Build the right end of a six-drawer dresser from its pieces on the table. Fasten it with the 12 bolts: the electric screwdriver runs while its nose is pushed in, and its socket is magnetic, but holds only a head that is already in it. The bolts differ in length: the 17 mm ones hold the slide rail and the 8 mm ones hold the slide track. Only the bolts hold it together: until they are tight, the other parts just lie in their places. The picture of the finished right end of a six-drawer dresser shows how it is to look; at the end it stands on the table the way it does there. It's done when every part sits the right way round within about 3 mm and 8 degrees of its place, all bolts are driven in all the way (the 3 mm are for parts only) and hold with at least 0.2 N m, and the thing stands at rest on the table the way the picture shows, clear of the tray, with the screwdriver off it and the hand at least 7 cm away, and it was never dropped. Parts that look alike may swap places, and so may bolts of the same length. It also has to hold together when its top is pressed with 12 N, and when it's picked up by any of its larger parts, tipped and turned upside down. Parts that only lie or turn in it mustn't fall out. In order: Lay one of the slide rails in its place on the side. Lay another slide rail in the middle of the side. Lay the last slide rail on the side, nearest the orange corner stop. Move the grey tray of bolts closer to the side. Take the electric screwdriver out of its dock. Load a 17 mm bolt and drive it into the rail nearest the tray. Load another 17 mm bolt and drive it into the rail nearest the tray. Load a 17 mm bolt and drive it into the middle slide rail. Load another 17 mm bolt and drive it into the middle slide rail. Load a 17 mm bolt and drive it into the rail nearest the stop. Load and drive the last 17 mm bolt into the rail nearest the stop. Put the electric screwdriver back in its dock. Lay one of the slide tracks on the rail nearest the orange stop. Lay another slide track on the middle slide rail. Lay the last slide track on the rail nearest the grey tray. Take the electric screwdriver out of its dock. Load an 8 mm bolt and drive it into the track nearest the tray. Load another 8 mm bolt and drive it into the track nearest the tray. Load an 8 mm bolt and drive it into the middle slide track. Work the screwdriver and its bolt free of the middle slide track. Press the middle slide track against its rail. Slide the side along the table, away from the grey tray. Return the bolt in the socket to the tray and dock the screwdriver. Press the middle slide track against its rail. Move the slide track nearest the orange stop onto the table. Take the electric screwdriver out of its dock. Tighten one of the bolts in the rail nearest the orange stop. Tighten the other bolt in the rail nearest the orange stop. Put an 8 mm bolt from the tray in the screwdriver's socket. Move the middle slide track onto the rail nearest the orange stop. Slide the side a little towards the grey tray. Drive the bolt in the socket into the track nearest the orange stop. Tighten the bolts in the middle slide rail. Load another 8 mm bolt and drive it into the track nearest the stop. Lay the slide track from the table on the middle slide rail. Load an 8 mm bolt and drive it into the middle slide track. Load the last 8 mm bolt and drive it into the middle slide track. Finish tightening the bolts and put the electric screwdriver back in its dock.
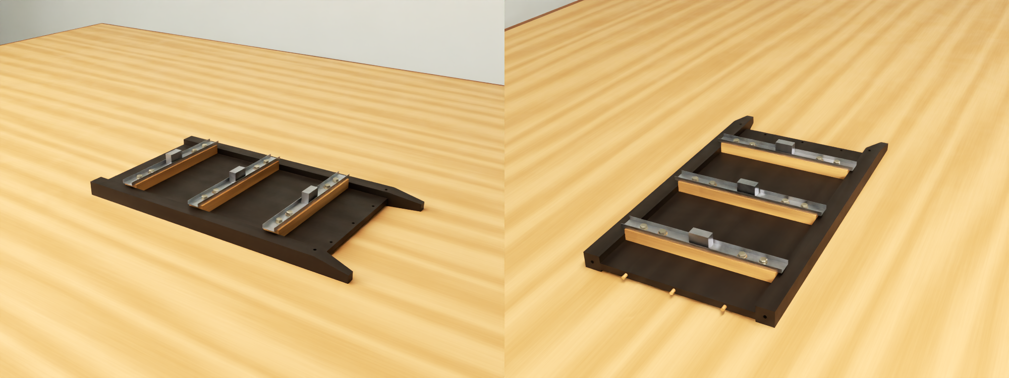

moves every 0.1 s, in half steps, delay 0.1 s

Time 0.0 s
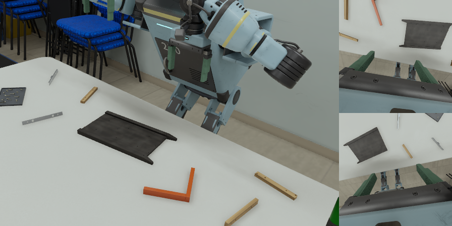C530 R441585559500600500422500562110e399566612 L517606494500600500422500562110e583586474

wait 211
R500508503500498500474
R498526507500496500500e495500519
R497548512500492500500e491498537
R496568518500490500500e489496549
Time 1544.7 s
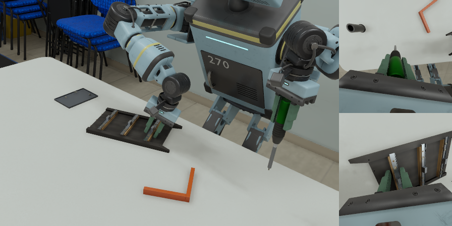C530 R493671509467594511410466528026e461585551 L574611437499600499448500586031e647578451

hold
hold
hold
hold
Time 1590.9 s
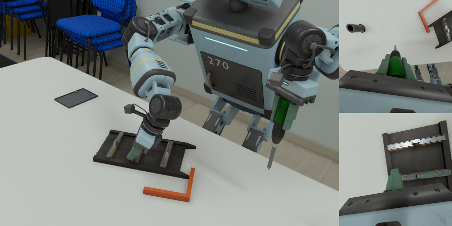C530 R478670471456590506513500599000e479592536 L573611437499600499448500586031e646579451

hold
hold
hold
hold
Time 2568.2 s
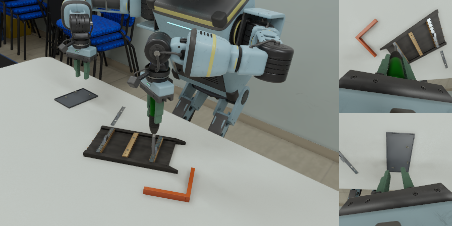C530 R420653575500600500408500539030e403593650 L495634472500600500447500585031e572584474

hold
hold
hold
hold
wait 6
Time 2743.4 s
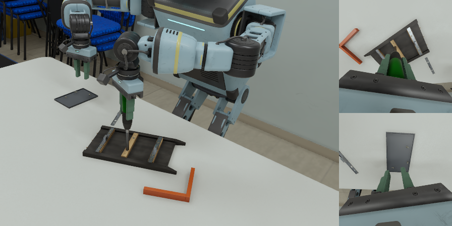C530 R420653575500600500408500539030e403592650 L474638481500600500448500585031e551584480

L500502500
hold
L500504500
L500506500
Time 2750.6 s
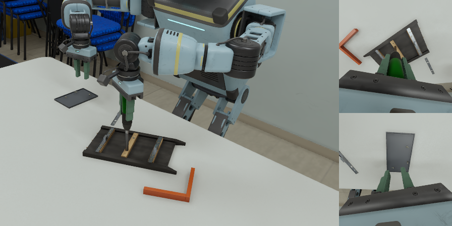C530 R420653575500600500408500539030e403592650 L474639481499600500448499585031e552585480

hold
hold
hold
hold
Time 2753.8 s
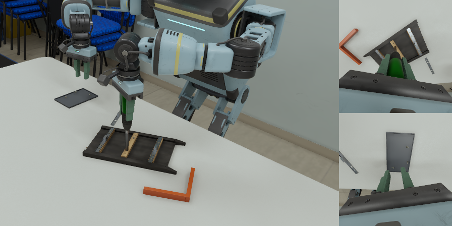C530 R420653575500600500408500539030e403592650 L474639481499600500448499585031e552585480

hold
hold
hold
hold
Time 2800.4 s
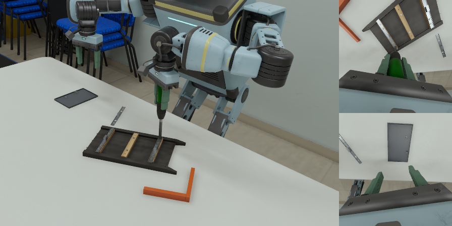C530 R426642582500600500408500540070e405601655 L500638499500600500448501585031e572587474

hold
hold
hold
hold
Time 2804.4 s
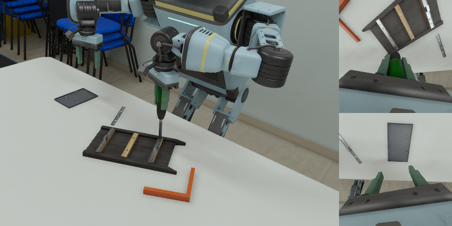C530 R426642582500600500408500540070e405601655 L500638499500600500448501585031e572587474

hold
hold
hold
hold
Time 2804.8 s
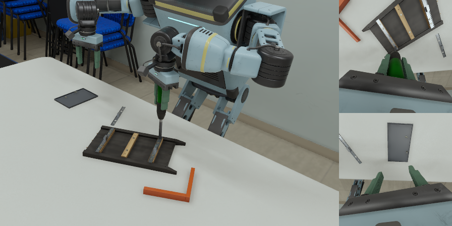C530 R426642582500600500408500540070e405601655 L500638499500600500448501585031e572587474

hold
hold
hold
hold
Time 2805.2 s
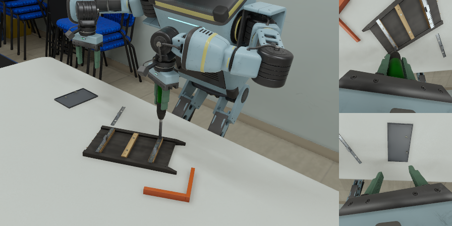C530 R426642582500600500408500540070e405601655 L500638499500600500448501585031e572587474

hold
hold
hold
hold
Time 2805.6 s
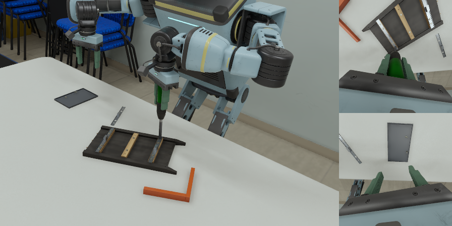C530 R426642582500600500408500540070e405601655 L500638499500600500448501585031e572587474

hold
hold
hold
hold
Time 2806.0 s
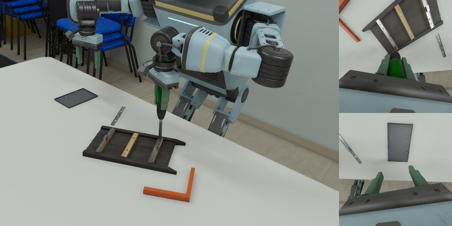C530 R426642582500600500408500540070e405601655 L500638499500600500448501585031e572587474

hold
hold
hold
hold
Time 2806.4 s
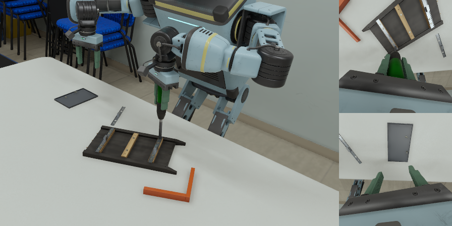C530 R426642582500600500408500540070e405601655 L500638499500600500448501585031e572587474

hold
hold
hold
hold
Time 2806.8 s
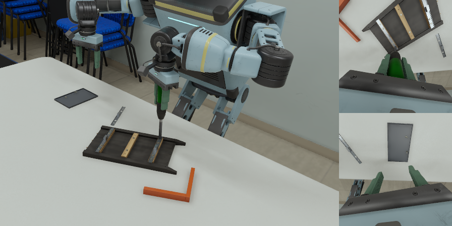C530 R426642582500600500408500540070e405601655 L500638499500600500448501585031e572587474

hold
hold
hold
hold
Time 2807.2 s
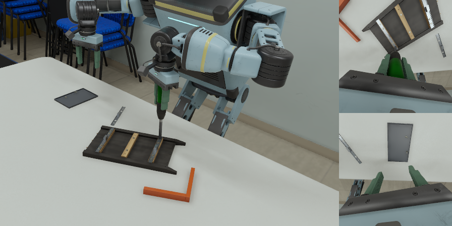C530 R426642582500600500408500540070e405601655 L500638499500600500448501585031e572587474

hold
hold
hold
L502502499
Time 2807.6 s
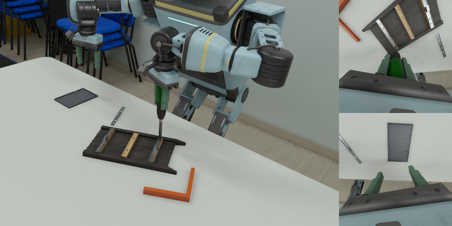C530 R426642582500600500408500540070e405601655 L500638499500600500448501585031e572587474

hold
L500502500
hold
hold
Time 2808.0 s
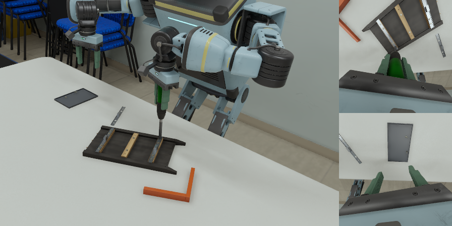C530 R426642582500600500408500540070e405601655 L500638499500600500448500585031e572587474

hold
hold
hold
hold
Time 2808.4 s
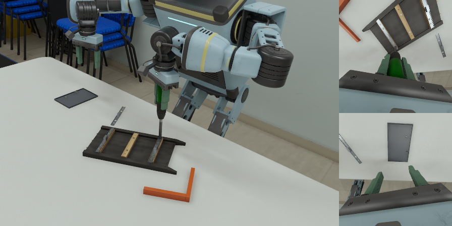C530 R426642582500600500408500540070e405601655 L500638499500600500448501585031e572587474

hold
hold
hold
hold
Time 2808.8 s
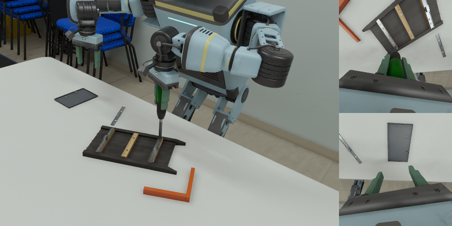C530 R426642582500600500408500540070e405601655 L500638499500600500448501585031e572587474

hold
hold
hold
hold
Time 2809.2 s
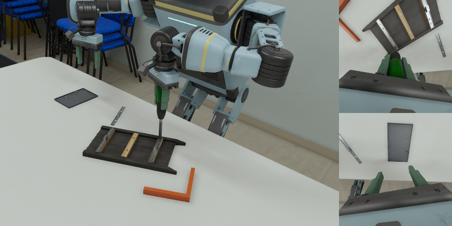C530 R426642582500600500408500540070e405601655 L500638499500600500448501585031e572587474

hold
hold
hold
hold
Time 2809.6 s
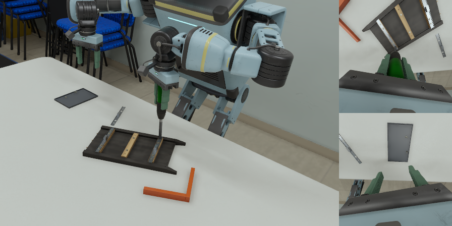C530 R426642582500600500408500540070e405601655 L500638499500600500448501585031e572587474

hold
hold
hold
hold
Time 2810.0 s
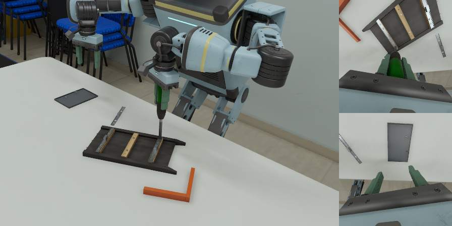C530 R426642582500600500408500540070e405601655 L500638499500600500448501585031e572587474

hold
hold
hold
hold
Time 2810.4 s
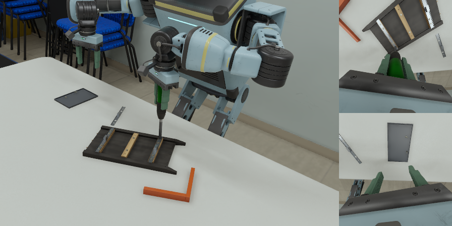C530 R426642582500600500408500540070e405601655 L500638499500600500448501585031e572587474

hold
hold
hold
hold
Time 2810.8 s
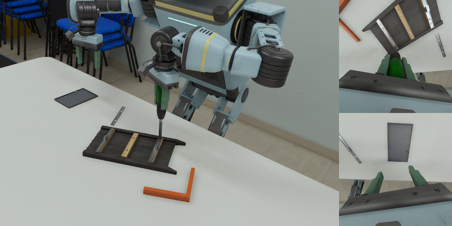C530 R426642582500600500408500540070e405601655 L500638499500600500448501585031e572587474

hold
hold
hold
hold
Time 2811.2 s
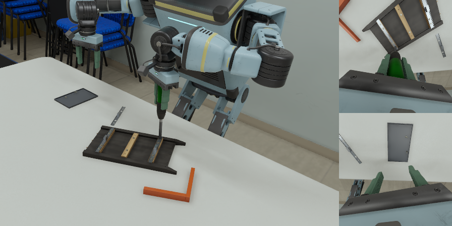C530 R426642582500600500408500540070e405601655 L500638499500600500448501585031e572587474

hold
hold
hold
hold
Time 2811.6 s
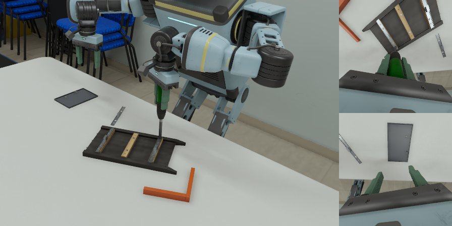C530 R426642582500600500408500540070e405601655 L500638499500600500448501585031e572587474

hold
hold
hold
hold
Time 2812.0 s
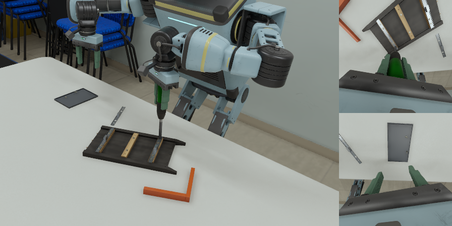C530 R426642582500600500408500540070e405601655 L500638499500600500448501585031e572587474

hold
hold
hold
hold
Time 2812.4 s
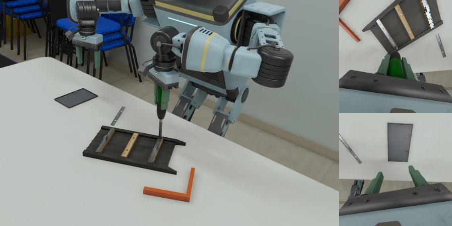C530 R426642582500600500408500540070e405601655 L500638499500600500448501585031e572587474

hold
hold
hold
hold
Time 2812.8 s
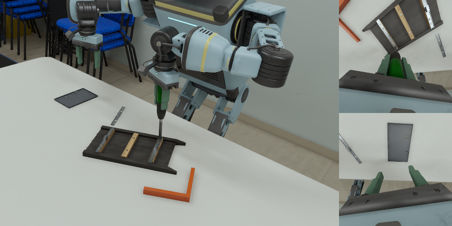C530 R426642582500600500408500540070e405601655 L500638499500600500448501585031e572587474

L500502500
L499502498
hold
hold
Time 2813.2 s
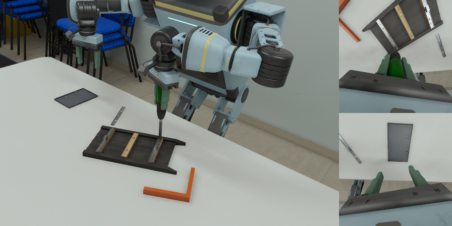C530 R426642582500600500408500540070e405601655 L500638499501600500448500585031e572587474

hold
hold
hold
hold
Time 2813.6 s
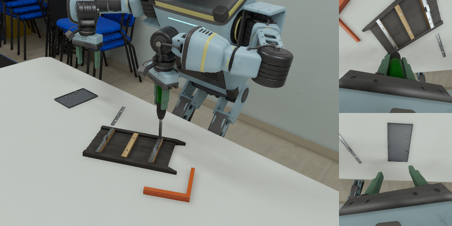C530 R426642582500600500408500540070e405601655 L500638499501600500448500585031e572587474

hold
hold
hold
hold
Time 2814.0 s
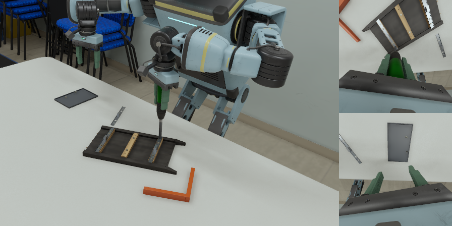C530 R426642582500600500408500540070e405601655 L500638499501600500448500585031e572587474

hold
hold
hold
hold
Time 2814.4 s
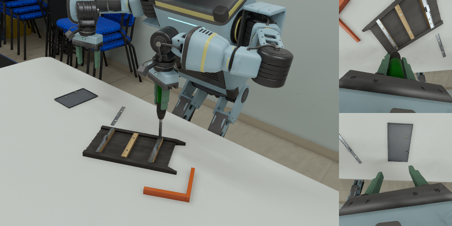C530 R426642582500600500408500540070e405601655 L500638499501600500448500585031e572587474

hold
hold
hold
hold
